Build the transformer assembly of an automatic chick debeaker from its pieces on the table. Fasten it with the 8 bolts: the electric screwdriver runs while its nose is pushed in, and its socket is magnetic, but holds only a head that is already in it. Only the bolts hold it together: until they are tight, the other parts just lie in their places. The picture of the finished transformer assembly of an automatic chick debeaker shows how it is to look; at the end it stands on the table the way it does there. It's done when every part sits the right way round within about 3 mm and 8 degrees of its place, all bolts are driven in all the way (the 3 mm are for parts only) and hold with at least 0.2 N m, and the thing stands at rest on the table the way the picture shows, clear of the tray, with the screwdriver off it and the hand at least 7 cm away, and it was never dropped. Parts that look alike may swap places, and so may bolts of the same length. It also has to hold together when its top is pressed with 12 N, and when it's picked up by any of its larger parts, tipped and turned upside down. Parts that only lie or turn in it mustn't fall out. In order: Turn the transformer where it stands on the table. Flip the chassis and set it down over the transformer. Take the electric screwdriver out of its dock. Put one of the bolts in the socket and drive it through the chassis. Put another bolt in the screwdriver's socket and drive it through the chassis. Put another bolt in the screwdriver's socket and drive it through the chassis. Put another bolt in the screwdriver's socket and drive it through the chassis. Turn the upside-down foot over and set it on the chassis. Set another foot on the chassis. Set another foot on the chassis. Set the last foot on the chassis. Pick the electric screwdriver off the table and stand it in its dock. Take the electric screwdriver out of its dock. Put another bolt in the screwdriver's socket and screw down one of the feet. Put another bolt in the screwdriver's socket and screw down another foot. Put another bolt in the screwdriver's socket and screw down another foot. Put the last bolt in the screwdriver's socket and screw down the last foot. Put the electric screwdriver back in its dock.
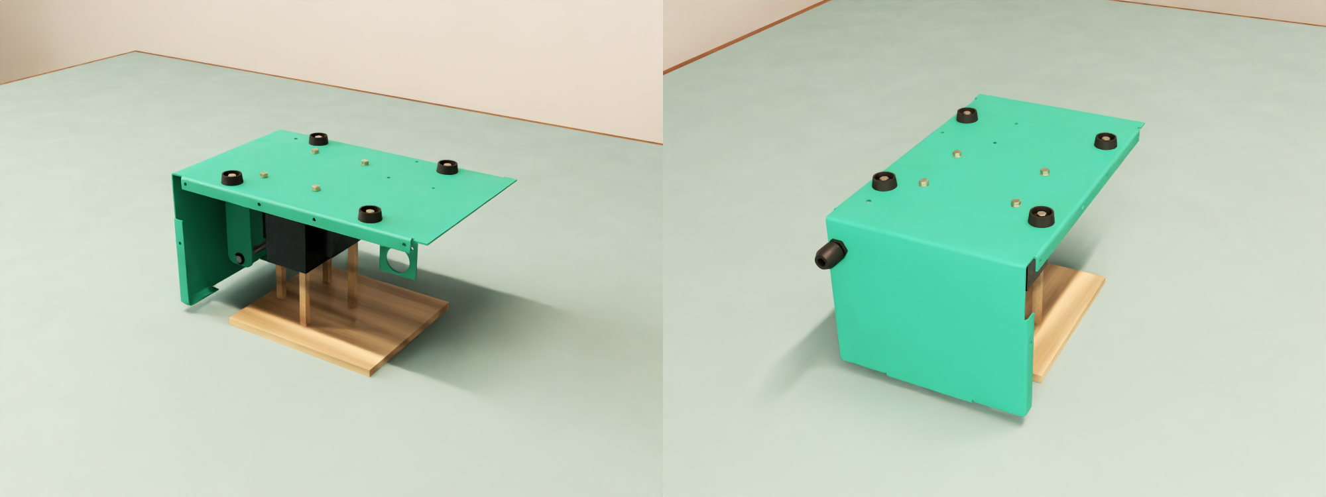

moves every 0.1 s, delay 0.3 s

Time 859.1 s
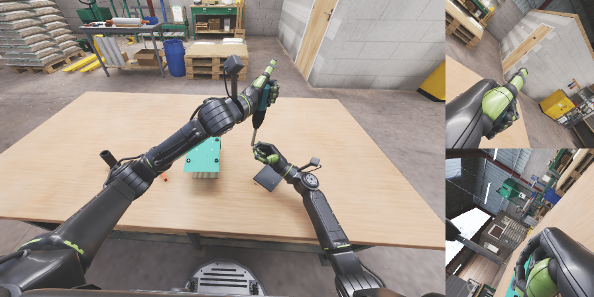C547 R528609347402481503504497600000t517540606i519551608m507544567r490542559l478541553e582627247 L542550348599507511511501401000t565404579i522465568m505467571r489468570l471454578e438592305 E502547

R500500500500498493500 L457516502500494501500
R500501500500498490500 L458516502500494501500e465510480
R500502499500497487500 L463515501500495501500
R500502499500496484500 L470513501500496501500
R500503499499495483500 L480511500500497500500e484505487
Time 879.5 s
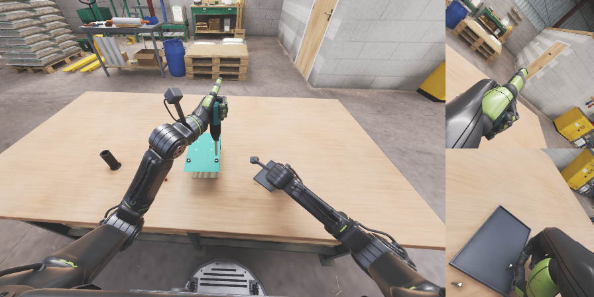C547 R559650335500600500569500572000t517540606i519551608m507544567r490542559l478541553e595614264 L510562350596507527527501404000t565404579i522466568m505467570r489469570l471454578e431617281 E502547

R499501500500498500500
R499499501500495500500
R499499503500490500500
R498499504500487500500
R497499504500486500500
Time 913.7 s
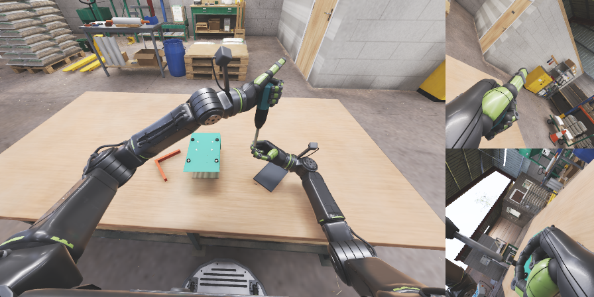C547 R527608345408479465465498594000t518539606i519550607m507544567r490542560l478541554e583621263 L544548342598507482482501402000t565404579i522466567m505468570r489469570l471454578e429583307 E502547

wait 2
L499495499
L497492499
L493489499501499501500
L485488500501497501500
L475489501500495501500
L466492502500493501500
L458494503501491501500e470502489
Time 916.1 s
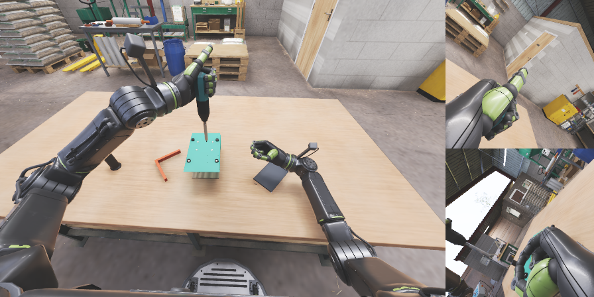C547 R527608345408479466465498594000t518539606i519550607m507544567r490542560l478541554e583621264 L503542348599507513513502401000t565404579i522466567m505468570r489469570l471454578e401583293 E502547

hold
R501500499500500499500
R503501500501500497500
R507502501502500493500
R511504501503500490500
R514507502504500487500
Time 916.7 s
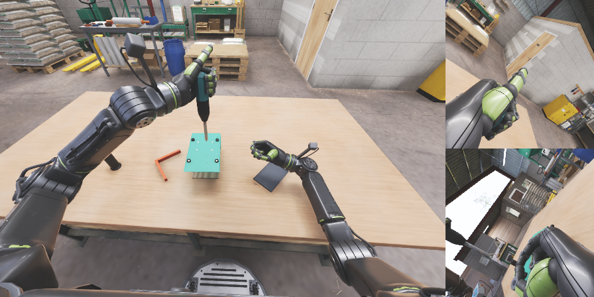C547 R527608345408480465465498594000t518539606i519550607m507544567r490542560l478541554e583621264 L503542348599507513513502401000t565404579i522466567m505468570r489469570l471454578e401583293 E502547

R515509502505499484500
R516509502505499483500
R517509503506500483500
R517510503507500483500
R516510503507500483500
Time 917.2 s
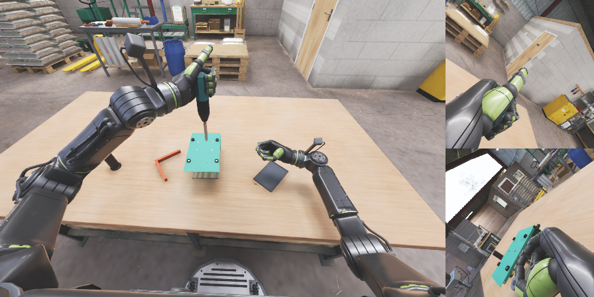C547 R534613347407504464464500593000t518539606i519550607m507544567r490542560l478541554e590617266 L503542348599507513513502401000t565404579i522466567m505468570r489469570l471454578e401583293 E502547

R516512502506499483500
R515513503506499483500
R515514503507500483500
R515515503507500483500
R516515502507500483500
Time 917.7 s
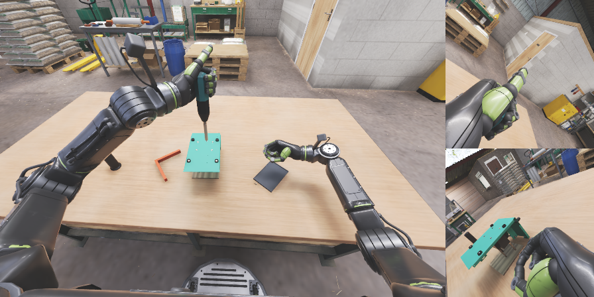C547 R543621349414537466463500593000t518539606i519550607m507544567r490542560l478541554e598611268 L503542348599507513513502401000t565404579i522466567m505468570r489469570l471454578e401583293 E502547

R516516502507499483500
R515518502507499483500
R515519503507500483500
R515519502507500483500
R515520501507499483500
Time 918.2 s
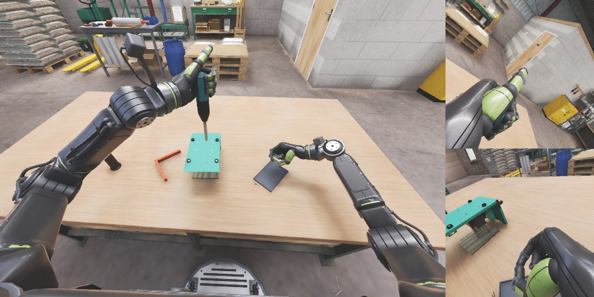C547 R553632351431567472463500593000t518539606i519550607m507544567r490542560l478541554e603606268 L503542348599507513513502401000t565404579i522466567m505468570r489469570l471454578e400583293 E502547

R514521502507500484500
R513520502507500485500
R511518501505499487500
R509516501504500489500
R506513500503500493500
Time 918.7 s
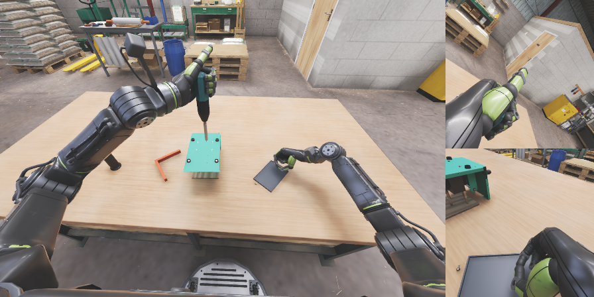C547 R562644353455588482462500593000t518539606i519550607m507544567r490542560l478541554e606605266 L503542348599507513513502401000t565404579i522466567m505468570r489469570l471454578e400583293 E502547

R503508499502500496500
R501505500
R499503499
hold
hold
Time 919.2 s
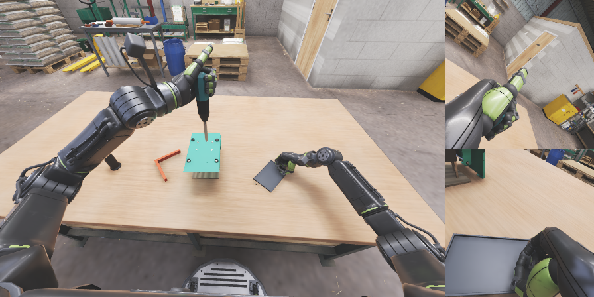C547 R566652354469594487462500592000t518539606i519550607m507544567r490542560l478541554e606605265 L503542348599507513513502401000t565404579i522466567m505468570r489469570l471454578e400583293 E502547

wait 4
R500499499
hold
R500500499
hold
R499500499
hold
hold
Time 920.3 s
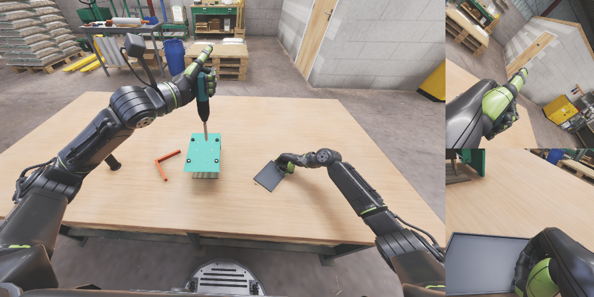C547 R566653354468594487462500592000t518539606i519550607m507544567r490542560l478541554e606606265 L503542348599507513513502401000t565404579i522466567m505468570r489469570l471454578e400583293 E502547

hold
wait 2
Rt500501500i500500499m500500501l501499501
Rt499497500i499505500m500500502r500500502l500500502
Rt500494501i499510501r500501503l500499505
Rt500494500i499510501m500500502r500498506l500499504
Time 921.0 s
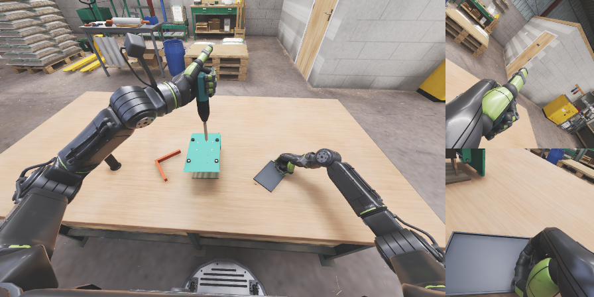C547 R566653354468594487462500592000t518539606i519550607m507544567r490542560l478541554e605606265 L503542348599507513513502401000t565404579i522466567m505468570r489469570l471454578e400583293 E502547

Rm500500502r500498504
Rt500498500m500500502l500500501
Rm499500504l501500501
hold
Rm500500502
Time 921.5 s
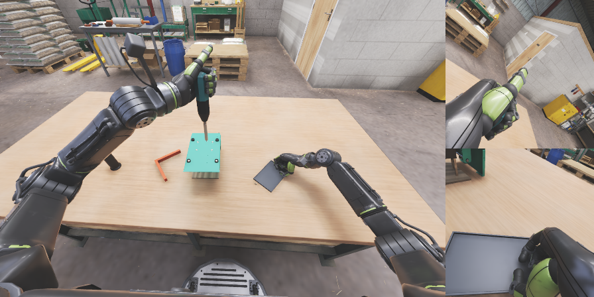C547 R566653354468594487462500592004t518534606i518561608m507544570r490540566l478539558e605606265 L503542348599507513513502401000t565404579i522466567m505468570r489469570l471454578e400583293 E502547

Rm500500501
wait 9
R500498499
R499496499
R500492500
R501488500
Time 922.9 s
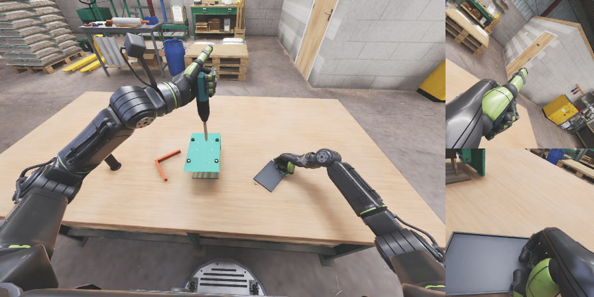C547 R566653354468594487462500592005t518533606i518561608m506544574r490540566l479539559e605606265 L503542348599507513513502401000t565404579i522466567m505468570r489469570l471454578e400583293 E502547

R501484500
R501482500
R502483500
R502486500
R501490500
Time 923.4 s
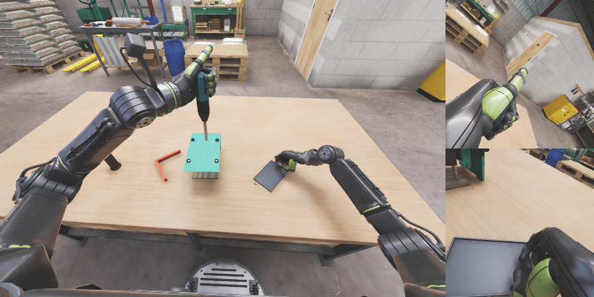C547 R566648354469594487462500592005t518533606i518561608m506544574r490540566l479539559e607604265 L503542348599507513513502401000t565404579i522466567m505468570r489469570l471454578e400583293 E502547

hold
hold
hold
hold
hold
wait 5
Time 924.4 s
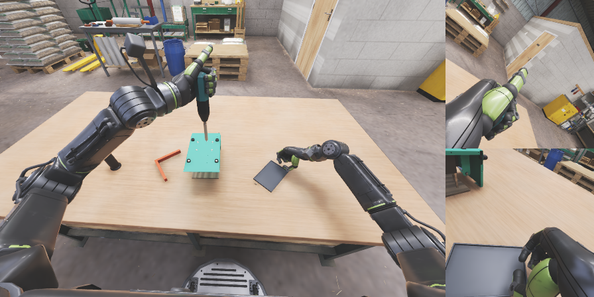C547 R567643355468594487462500592005t518533606i518561608m506544574r490540566l479539559e608603266 L503542348599507513513502401000t565404579i522466567m505468570r489469570l471454578e400583293 E502547

hold
hold
hold
hold
hold
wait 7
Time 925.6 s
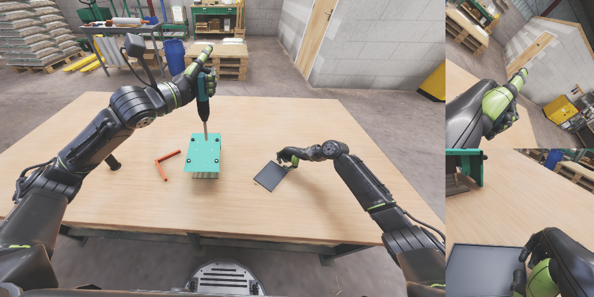C547 R567643355468594487462500592005t518533606i518561608m506544574r490540566l479539559e608603266 L503542348599507513513502401000t565404579i522466567m505468570r489469570l471454578e400583293 E502547

hold
hold
hold
hold
hold
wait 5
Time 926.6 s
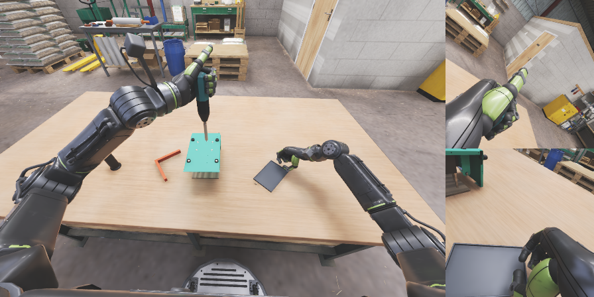C547 R567643355468594487462500592005t518533606i518561608m506544574r490540566l479539559e608603266 L503542348599507513513502401000t565404579i522466567m505468570r489469570l471454578e400583293 E502547

hold
hold
hold
hold
hold
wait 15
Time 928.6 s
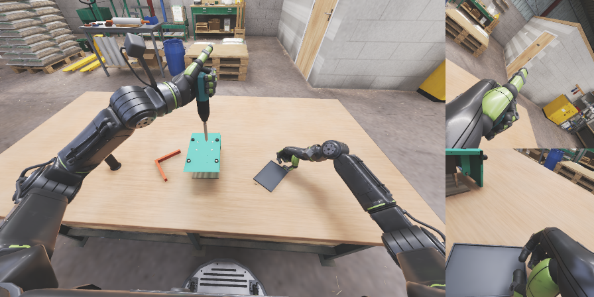C547 R567643355468594487462500592005t518533606i518561608m506544574r490540566l479539559e608603266 L503542348599507513513502401000t565404579i522466567m505468570r489469570l471454578e400583293 E502547

hold
hold
hold
hold
hold
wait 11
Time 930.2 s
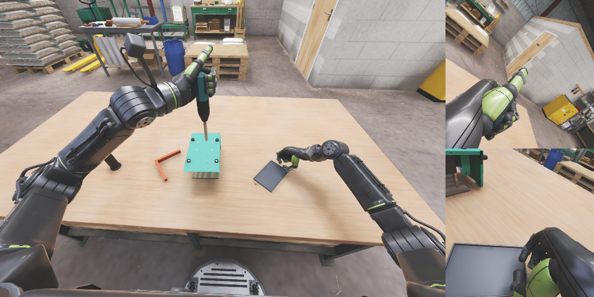C547 R567643355468594487462500592005t518533606i518561608m506544574r490540566l479539559e608603266 L503542348599507513513502401000t565404579i522466567m505468570r489469570l471454578e400583293 E502547

hold
hold
hold
hold
hold
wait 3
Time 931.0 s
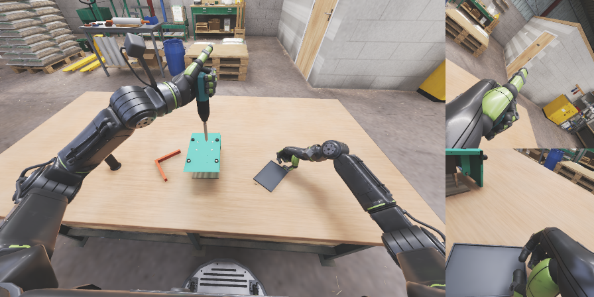C547 R567643355468594487462500592005t518533606i518561608m506544574r490540566l479539559e608603266 L503542348599507513513502401000t565404579i522466567m505468570r489469570l471454578e400583293 E502547

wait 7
Rt500505500i500495500
R497496498500500502500 L497501502
R494492498499501504500i500495500 L493504507500499501500
R490487497498502507500i501495500 L488509515500498501500e493501495
R486483496497503509500i501495500 L485513522500497500500
R481479495495504513500t500501500i501495500 L480519529500496500500r499498494e492503492
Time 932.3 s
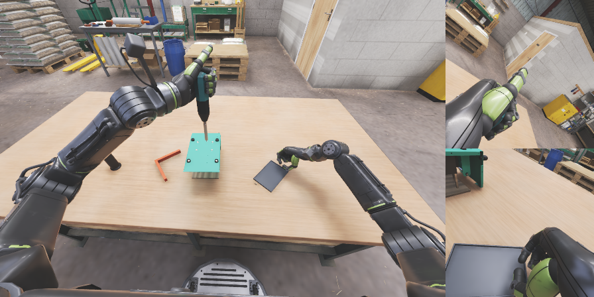C547 R567643355467594487462499592000t518536606i518558608m506544574r490540566l479539559e608603266 L503542348599507513513502401000t565404579i522466567m505468570r489469570l471454578e400583293 E502547

R477475496494505515500t500502500 L477521533500495501500
R476475494494506516500t500504500 L475523535500495501500
R476476493495506517500t500504500 L476523535500495501500
R477479493496505517500t500500499i500498498 L479521530500496501500
R477481494496505517500t500502498i500496497m500500498r500500498l500500499 L483518525500496501500e499498500
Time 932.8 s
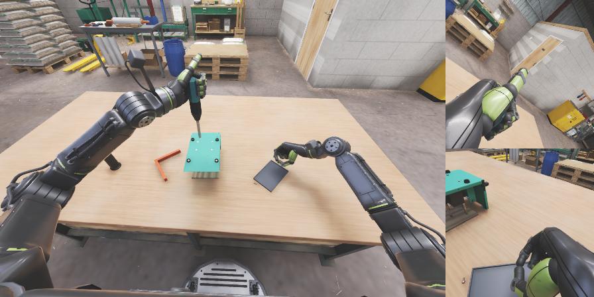C547 R558633353449584483468499595000t518538606i520552608m506544574r490540566l479539559e607603266 L494551362598507520520502402000t565404579i522466567m505468570r489469569l471454578e397584289 E502547

R476483494496506517500m500500497r500500497l500500497 L488516518
R476484494496506517500m500500497 L492513512499498501500
R476486494497505517500m500500497r500500497l500500498 L496510505
R477488494498505517500m500500497r500501498l500501498 L499507500500499500500
R479491494498505515500m500500497r500501498 L500504498
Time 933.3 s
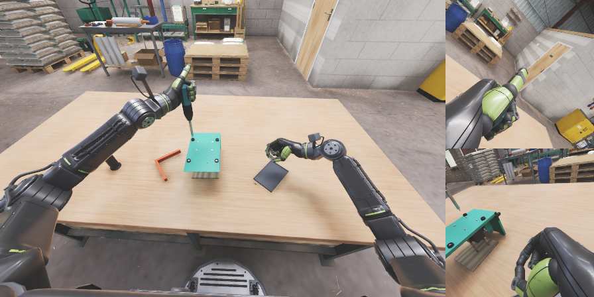C547 R544621350423562484479499598000t517540606i519551607m506544572r490540564l479539558e604609262 L483563378596507526526502403000t565404579i522466567m505468570r489469569l471454578e396585288 E502547

R482493494498504512500r500501498 L500501498
R486494495499503509500l500500499
R491496497499502507500 L501499499
R495498498
hold
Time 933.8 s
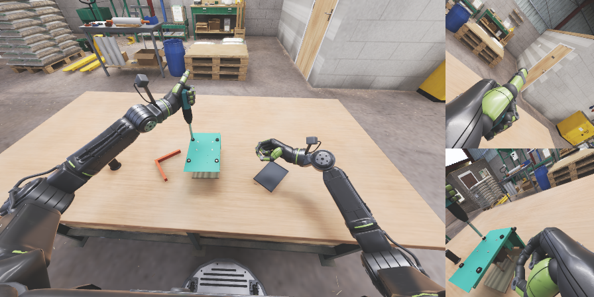C547 R532615347408537489488499599000t517540606i519551607m506544568r490541561l479540555e598616257 L482568380596507527527501404000t565404579i522466567m505468570r489469569l471454578e396587287 E502547

hold
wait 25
L501499499
L501500499
L500501499
hold
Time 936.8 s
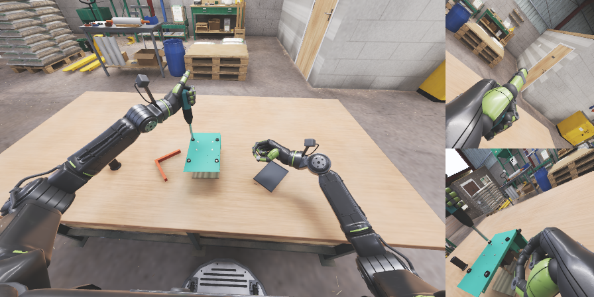C547 R529614347406531490490500599000t517540606i519551607m506544568r490541560l478540554e596618256 L482568380596507527527501404000t565404579i522466567m505468570r489469569l471454578e397587287 E502547

L500500498
hold
L501500499
L501500499
hold
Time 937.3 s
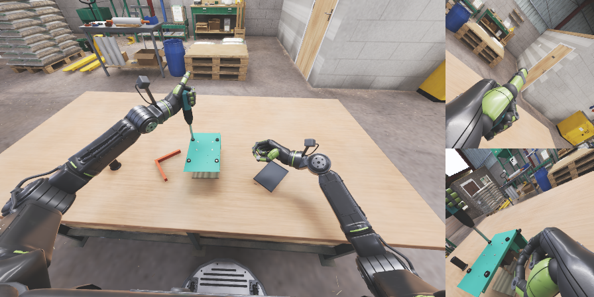C547 R529614347406531490490500599000t517540606i519551607m506544568r490541560l478540554e596618256 L482569380596507527527501404000t565404579i522466567m505468570r489469569l471454578e397588287 E502547

L500499498
hold
hold
Li500497494
hold
hold
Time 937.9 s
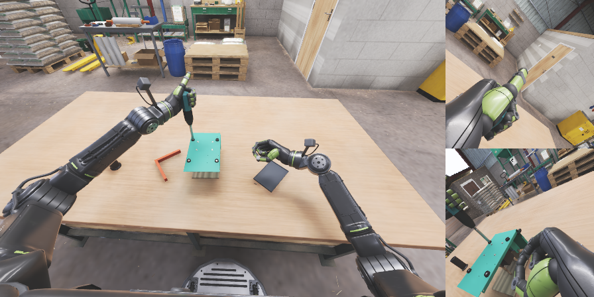C547 R529614347406531490490500599000t517540606i519551607m506544568r490541560l478540554e596618256 L483570380596507527527502404000t565404579i522466567m505468570r489469569l471454578e397588287 E502547

hold
hold
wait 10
L500497499
L500496499
Lr500498494
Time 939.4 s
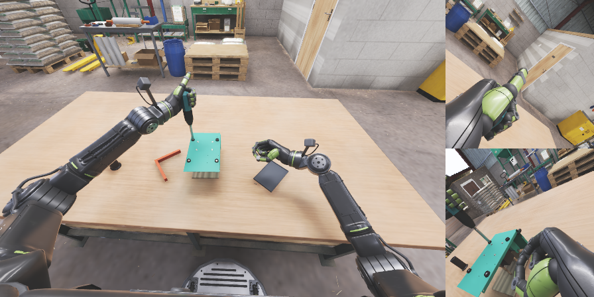C547 R529614347406531490490500599000t517540606i519551607m506544568r490541560l478540554e596618256 L483570380596507527527501404000t565404579i522466567m505468570r489469569l471454578e397588287 E502547

hold
hold
hold
L501499498
L501500498
L500500498
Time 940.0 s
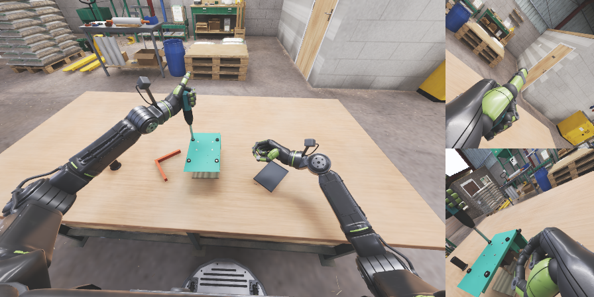C547 R529614347406531490490500599000t517540606i519551607m506544568r490541560l478540554e596618256 L483569380596507527527501404000t565404579i522466567m505468570r489469569l471454578e397588287 E502547

hold
hold
Lm500496492
hold
hold
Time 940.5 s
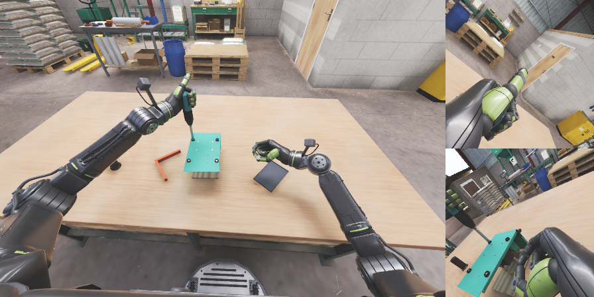C547 R529614347406531490490500599000t517540606i519551607m506544568r490541560l478540554e596618256 L483570380596507527527501404000t565404579i522466567m505468570r489469569l471454578e397588287 E502547

hold
hold
Li500497494
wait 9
L500501499
L500505499
L500508499
L500507499
R500499500
hold
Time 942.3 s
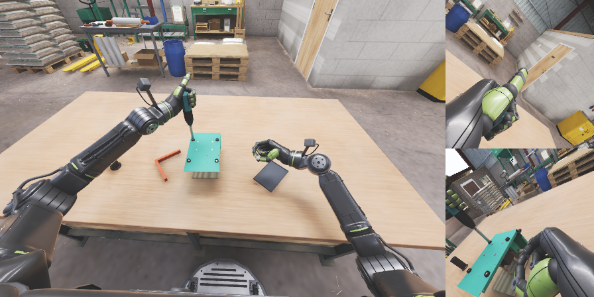C547 R529614347406531491490500599000t517540606i519551607m506544568r490541560l478540554e596618256 L483570380596507527527502404000t565404579i522466567m505468569r489469569l471454578e397589287 E502547

L500505500
Li500497494
L499505499
hold
hold
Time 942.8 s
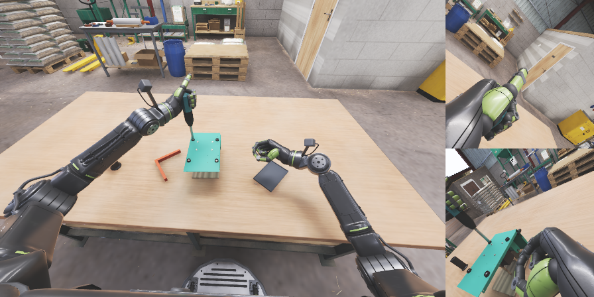C547 R529614347406531490490500599000t517540606i519551607m506544568r490541560l478540554e596618257 L483571380596508527527502404000t565404579i522466567m505468569r489469569l471454578e397589287 E502547

hold
hold
hold
Le511519496
hold
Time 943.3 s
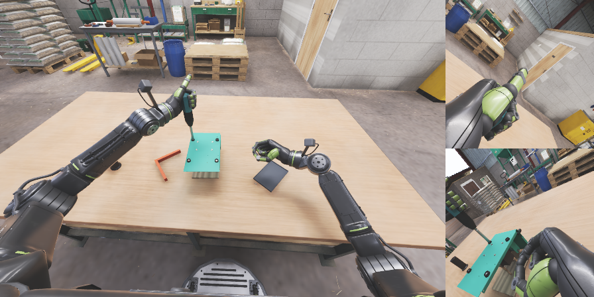C547 R529614347405531490490500599000t517540606i519551607m506544568r490541560l478540554e596618257 L483571380596508527527502404000t565404579i522466567m505468569r489469569l472454578e397589287 E502547

hold
hold
L499505500
Lm500496492
hold
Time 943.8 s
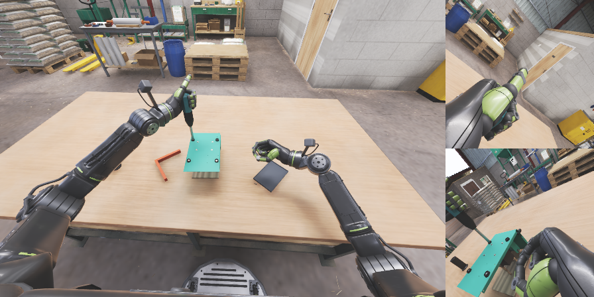C547 R529614347406531491490500599000t517540606i519551607m506544568r490541560l478540554e596618256 L483571380596508527527502404000t565404579i522466567m505468569r489469569l472454578e399593286 E502547

hold
L500505499
hold
hold
hold
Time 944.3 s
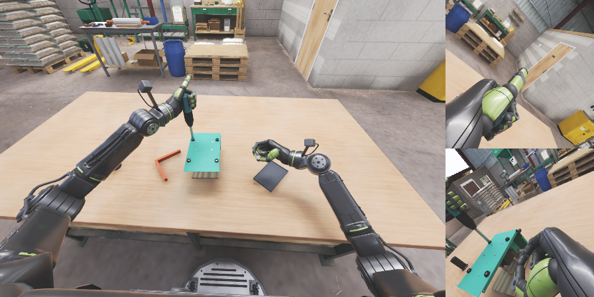C547 R529614347406531490490500599000t517540606i519551607m506544568r490541560l478540554e596618256 L483572380596508527527502404000t565404579i522466567m505468569r489469569l472454578e400593286 E502547

hold
hold
hold
L499505499
hold
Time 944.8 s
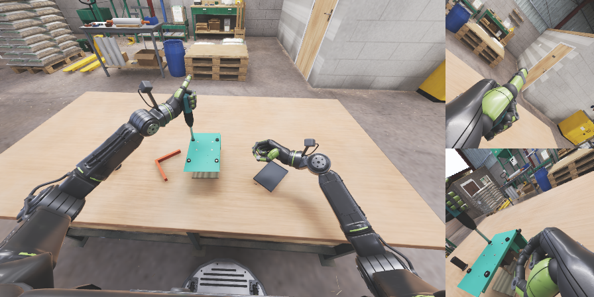C547 R529614347406531490490500599000t517540606i519551607m506544568r490541560l478540554e596618256 L483572380596508527527502404000t565404579i522466567m505468569r489469569l471454578e400593286 E502547

Li500497493r500498493
hold
hold
Le517524495
hold
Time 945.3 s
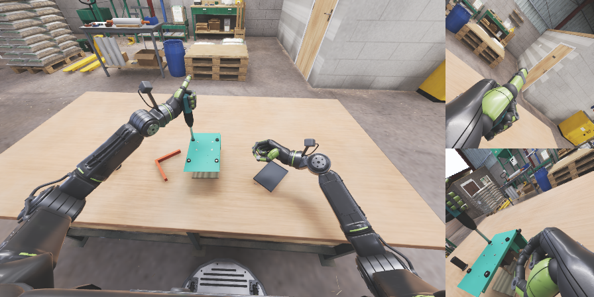C547 R529614347405531490490500599000t517540606i519551607m506544568r490541560l478540554e596618256 L483572380596508528528502404000t565404579i523467567m505468569r489469569l472454578e400594286 E502547

hold
hold
hold
hold
hold
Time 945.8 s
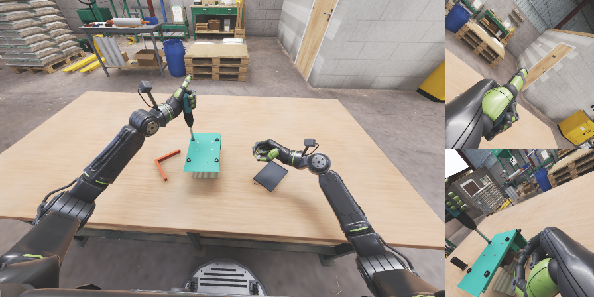C547 R529614347405531490490500599000t517540606i519551607m506544568r490541560l478540554e596618257 L483572380596508528527502404000t565404579i523467566m505468569r489470569l472454578e404599285 E502547

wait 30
R500500499501499498500 L500504499
R501502498501498496500 L500503499
R502504496501496493500 L500501499
R503505495502494490500 L500499499
R504507494503493487500 L499496499
R505508494503492485500 L499492499
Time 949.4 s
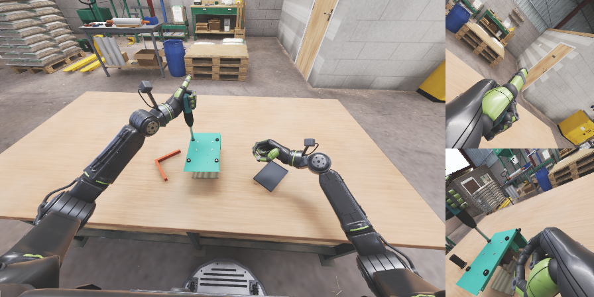C547 R529614347407534489489499599000t517540606i519551607m506544568r490541560l478540554e596617257 L483572380596508528527502404000t565404579i523467566m505468569r489470569l472454578e404599286 E502547

R505508493503491484500 L500486499
R505508493504491484500 L500480498
R505509492505491485500 L500481498
R505509492506491485500 L500484498
R505510493506492485500 L500488498
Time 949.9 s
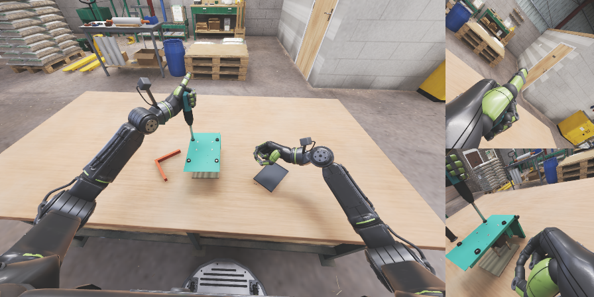C547 R532620344420556480475499597000t517540606i519551607m506544568r490541560l478540554e601612260 L483569380596507527527501404000t565404579i523467566m505468569r489470569l471455578e404598286 E502547

R504511493506492486500 L500492499
R504511493506491486500 L500495499
R505511493507491486500
R505512493508491486500 L500498498
R504513492508491486500
